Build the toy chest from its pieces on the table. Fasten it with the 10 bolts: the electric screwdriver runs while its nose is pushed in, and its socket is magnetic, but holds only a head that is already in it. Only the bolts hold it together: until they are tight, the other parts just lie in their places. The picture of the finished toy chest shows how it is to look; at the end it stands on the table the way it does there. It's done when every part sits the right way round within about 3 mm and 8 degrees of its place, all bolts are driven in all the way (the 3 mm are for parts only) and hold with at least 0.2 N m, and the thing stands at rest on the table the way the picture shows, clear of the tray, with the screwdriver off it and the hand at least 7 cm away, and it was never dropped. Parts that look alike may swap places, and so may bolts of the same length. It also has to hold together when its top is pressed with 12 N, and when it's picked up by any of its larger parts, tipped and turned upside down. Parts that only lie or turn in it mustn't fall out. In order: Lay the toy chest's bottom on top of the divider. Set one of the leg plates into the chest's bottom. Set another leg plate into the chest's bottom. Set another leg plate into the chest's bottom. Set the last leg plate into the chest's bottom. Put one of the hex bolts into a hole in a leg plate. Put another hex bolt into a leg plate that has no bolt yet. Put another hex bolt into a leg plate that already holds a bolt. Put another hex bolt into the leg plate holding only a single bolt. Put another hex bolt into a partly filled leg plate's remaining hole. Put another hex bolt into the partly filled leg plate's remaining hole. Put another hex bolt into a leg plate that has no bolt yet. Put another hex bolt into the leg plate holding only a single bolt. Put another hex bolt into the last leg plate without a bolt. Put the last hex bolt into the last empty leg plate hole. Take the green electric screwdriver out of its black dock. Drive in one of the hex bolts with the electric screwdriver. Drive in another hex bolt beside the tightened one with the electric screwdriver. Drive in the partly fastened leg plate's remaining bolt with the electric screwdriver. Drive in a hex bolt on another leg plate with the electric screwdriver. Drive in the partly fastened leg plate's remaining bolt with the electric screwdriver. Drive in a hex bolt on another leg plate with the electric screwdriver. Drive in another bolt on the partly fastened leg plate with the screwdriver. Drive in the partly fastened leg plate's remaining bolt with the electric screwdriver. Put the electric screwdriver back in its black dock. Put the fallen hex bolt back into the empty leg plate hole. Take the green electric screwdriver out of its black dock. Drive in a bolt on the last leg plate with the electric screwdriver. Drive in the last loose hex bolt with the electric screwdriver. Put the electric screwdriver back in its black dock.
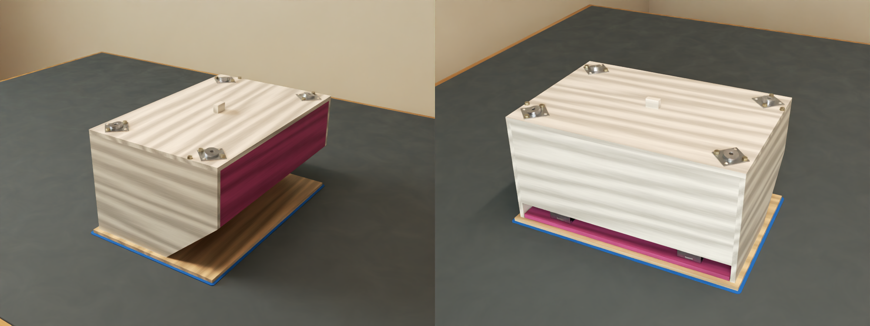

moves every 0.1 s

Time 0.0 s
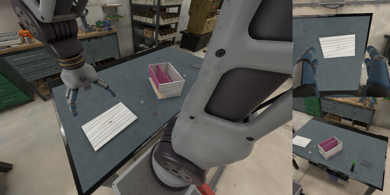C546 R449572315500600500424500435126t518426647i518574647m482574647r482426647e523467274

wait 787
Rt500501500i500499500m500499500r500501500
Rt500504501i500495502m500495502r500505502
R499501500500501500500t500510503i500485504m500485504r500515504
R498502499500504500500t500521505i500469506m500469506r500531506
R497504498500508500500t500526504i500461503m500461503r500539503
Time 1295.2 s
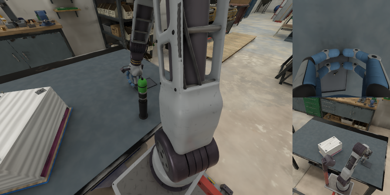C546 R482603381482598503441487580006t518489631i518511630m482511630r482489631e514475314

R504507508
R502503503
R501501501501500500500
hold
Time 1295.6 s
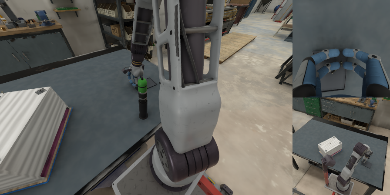C546 R484605383484599505441486580006t518489631i518511630m482511630r482489631e514476316

hold
hold
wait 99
R500502500
R500503500500499500500
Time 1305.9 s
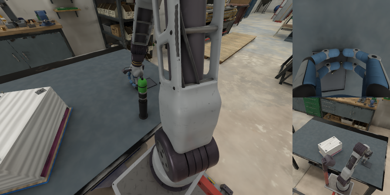C546 R483605383484598506441486580006t518489631i518511630m482511630r482489631e514476316

R501505501500498500500
R501507501500498500500
R501507501
R500505500500499500500
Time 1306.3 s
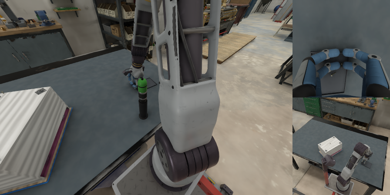C546 R484608383484599505439486578006t518489631i518511630m482511630r482489631e513477318

R500502500
R500502500
hold
hold
Rt500499501
hold
hold
Rt500498501
hold
hold
Rt500498502
Rr500499501
hold
hold
hold
hold
Rt500498502
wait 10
Rt500497503
hold
hold
hold
hold
hold
Rr500500499
hold
hold
Rt500497502
hold
Rr500500501
hold
hold
hold
hold
hold
hold
hold
hold
hold
Rt500498502r500501500
Rt500503500i500496500m500496500r500504500
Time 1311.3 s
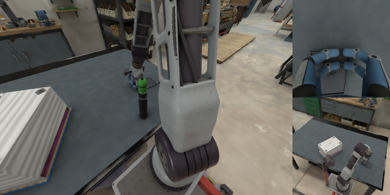C546 R484608383483598505439486578006t518489631i518511630m482511630r482489631e513477318

Rt500504500i500495500m500495500r500505500
Rt500504500i500495500m500495500r500505500
Rt500504500i500496500m500501500r500500499
Rt500500499i500499500m500498499r500502499
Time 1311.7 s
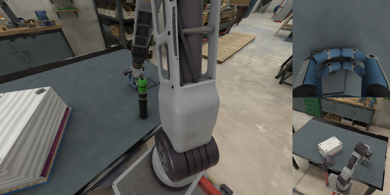C546 R484608383484599505439486578000t518493631i518507631m482509631r482492631e513477318

R500499500i500499498m500497498r500503498
R499501500
Ri500499499
hold
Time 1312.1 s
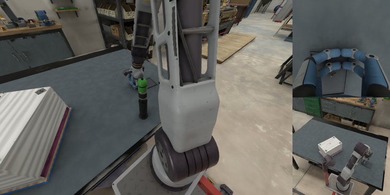C546 R484608383484599505439486578000t518492630i518506630m482509631r482492630e513477318

R500498500
R500501500
Rr500503499
R500501500
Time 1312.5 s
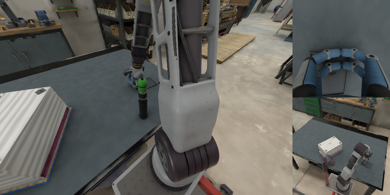C546 R484608383484599505439486578000t518492630i518507630m482509630r482492630e513477318

R500497500
R500498500
R500496500
R500495500
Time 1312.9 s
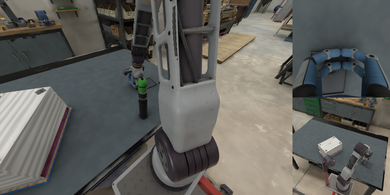C546 R484607383484599505439486578000t518492630i518507630m482509631r482492631e513477318

R500492500
R500494500
R500495500
hold
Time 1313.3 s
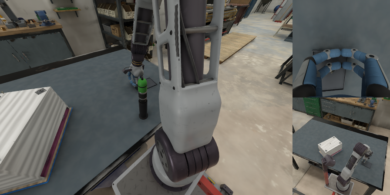C546 R484605383484598505439486578000t518492630i518507630m482509631r482492631e514476316

hold
hold
hold
hold
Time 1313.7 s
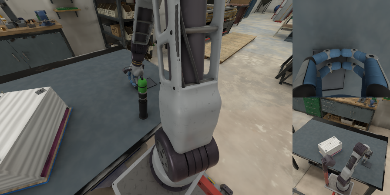C546 R484604383484598505439486578000t518492630i518507630m482509631r482492631e514476316

hold
hold
hold
hold
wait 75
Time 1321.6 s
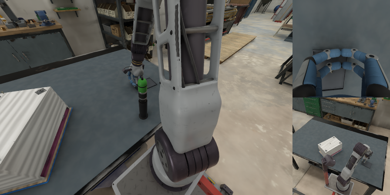C546 R484604383484598505439486578000t518492630i518507630m482509631r482492631e514476316

R500499499500498499500t500501500i500497499m500496498r500504498
R499497498500496498500
R496495495500491497500
R494494492500485495500
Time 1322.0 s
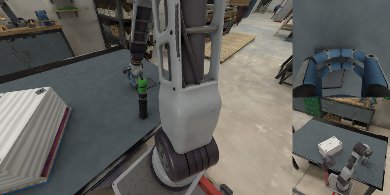C546 R483603382486599504432488572000t518492630i518506630m482509631r482492631e513476315

R492493488501478492500
R489492486501473490500
R487491483500469488500
R486491483500468488500
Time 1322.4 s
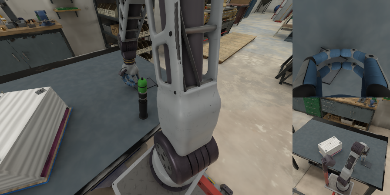C546 R479600376500600502409499541000t518492630i518506630m482509631r482492631e510475311

R486490483501468488500
R486490484501468488500
R486489484500468487500
R486489485500469487500
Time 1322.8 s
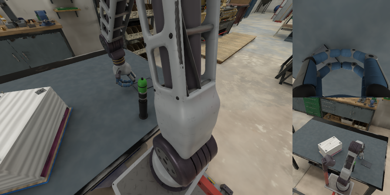C546 R474596370515599506401515498000t518492630i518506630m482509631r482492631e506474306

R485489485501469487500
R484489485501469487500
R483489486501469486500
R482488486501469486500
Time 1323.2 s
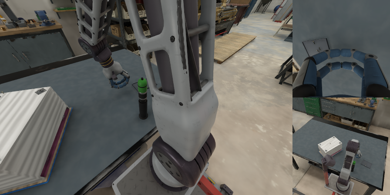C546 R468591364528594518416533458000t518492630i518506630m482509631r482492631e502473300

R481488486502469486500
R480487486502469486500
R479487487502469485500
R478486488502469485500
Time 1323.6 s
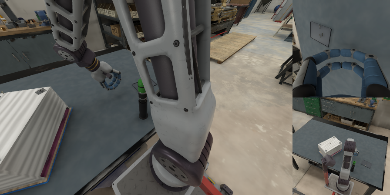C546 R460585359535587534450549429000t518492630i518506630m482509631r482492631e498473295

R477486488503470485500
R476486488504470485500
R475487488505470484500
R475487488505470484500
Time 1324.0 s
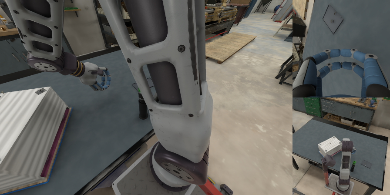C546 R450579355535577554495559420000t518492630i518506630m482509631r482492631e495472289

R474487488505471484500
R473486488506471484500
R471486487507471484500
R471485487508471484500
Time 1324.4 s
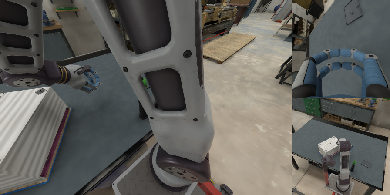C546 R438573350525564573539562432000t518492630i518506630m482509631r482492631e492473284

R470485486509471484500
R470485486509471484500
R470485485510471484500
R470485485511472484500
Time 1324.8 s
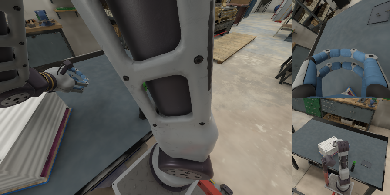C546 R426567345506550586575555463000t518492630i518506630m482509631r482492631e492472279

R469486484513472485500
R468485483514472485500
R469486482514472486500
R469487482515473486500
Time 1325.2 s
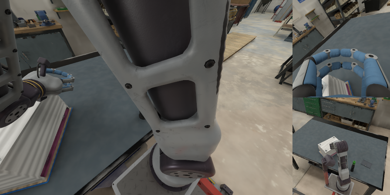C546 R412560339480534592591541505000t518492630i518506630m482509631r482492631e492472276

R470489482516473487500
R470490480517473487500
R472491480517473489500
R473492480517474490500
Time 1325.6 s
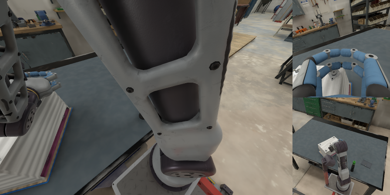C546 R400556330451519585587519545000t518492630i518506630m482509631r482492631e492472274

R478494483516478492500
R482496486513482494500
R488498491508488496500
R493499495504493498500
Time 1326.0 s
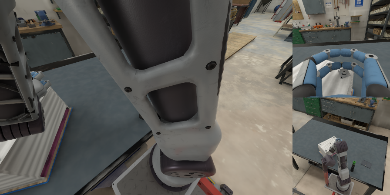C546 R392554325435511575576503565000t518492630i518506630m482509631r482492631e491472274

R497499498
R499500500501499500500
hold
hold
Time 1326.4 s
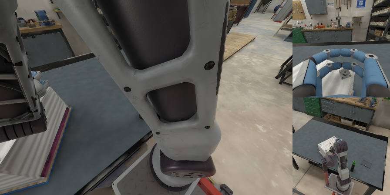C546 R392554325434510574575502566000t518492630i518506630m482509631r482492631e491472275

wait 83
R500501499
R501502499
R503505497
R505508496
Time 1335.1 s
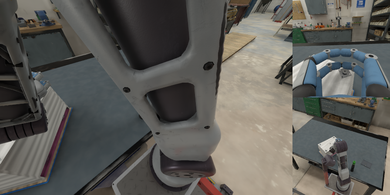C546 R393555324434510574575502566000t518492630i518506630m482509631r482492631e491473275

R504510495
R504511496
R502509497
R501506499
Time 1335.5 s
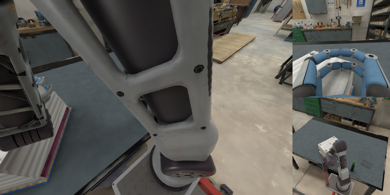C546 R394559323434510574575502566000t518492630i518506630m482509631r482492631e488474274

R500503499
R501502500
hold
R500501500
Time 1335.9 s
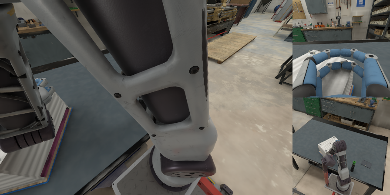C546 R394560323434510574575502566000t518492630i518506630m482509631r482492631e487474274

hold
hold
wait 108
R500501500499500499500
R500502501498500499500
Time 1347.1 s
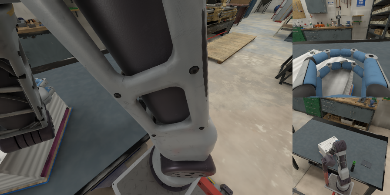C546 R394560322434511574575502566000t518492630i518506630m482509631r482492631e487474274

hold
hold
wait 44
R500501500
R500503500
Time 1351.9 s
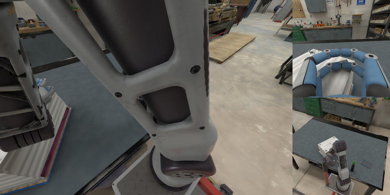C546 R394561323434512574575503566000t518492630i518506630m482509631r482492631e487474274

R500505500e501505500
hold
hold
Rt500501499m500495498r500504498
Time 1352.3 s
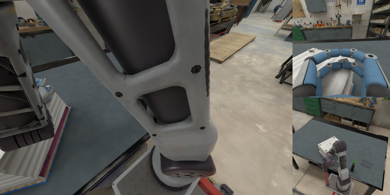C546 R396560327433512574574503567000t518493630i518505630m482509631r482492631e490473279

Ri500499499
hold
hold
Rt500501500
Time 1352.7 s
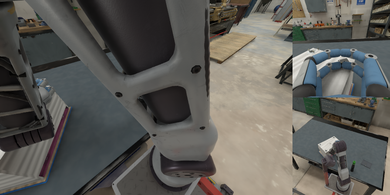C546 R396560327433512574574503567000t518493629i518505629m482509631r482492631e489473279

hold
Rr500503499
Rt500501500i500498500
hold
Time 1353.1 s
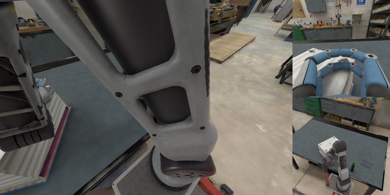C546 R396560327433512574574503567000t518493630i518504629m482506630r482494630e489473279

Ri500498499r500503499
Rt500502499m500497499
hold
hold
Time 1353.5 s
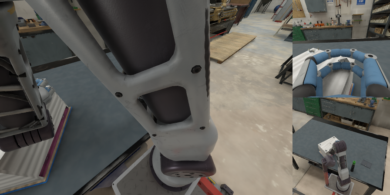C546 R396560327433512574574503567000t518494630i518504630m482506630r482495630e489473279

hold
hold
hold
hold
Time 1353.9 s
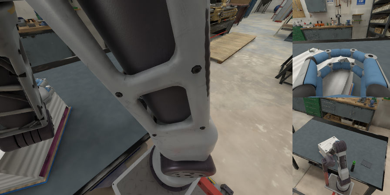C546 R396560327433512574574503567000t518494630i518504629m482506630r482494630e489473279

hold
hold
hold
hold
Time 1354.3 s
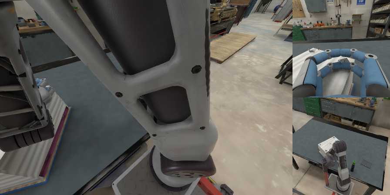C546 R396560327433512574574503567000t518494630i518505629m482506630r482494630e489473279

hold
hold
hold
hold
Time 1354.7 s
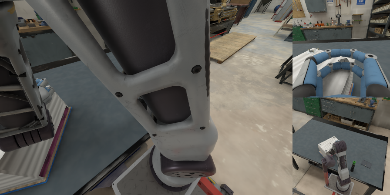C546 R396560327433512574574503567000t518494630i518505629m482505630r482495630e489473279

hold
hold
hold
hold
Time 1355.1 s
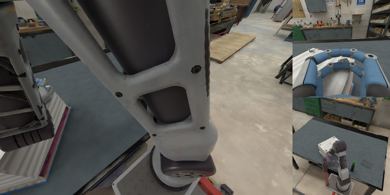C546 R396560327433512574574503567000t518494630i518505629m482505630r482495630e489473279

hold
hold
hold
hold
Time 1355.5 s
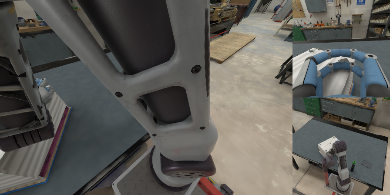C546 R396560327433512574574503567000t518494630i518505629m482505630r482495630e489473279

hold
hold
hold
hold
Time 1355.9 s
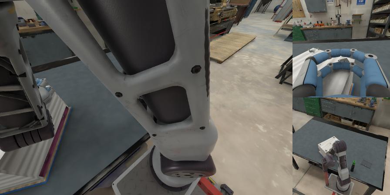C546 R396560327433512574574503567000t518494630i518504629m482505630r482495630e489473279

hold
hold
hold
hold
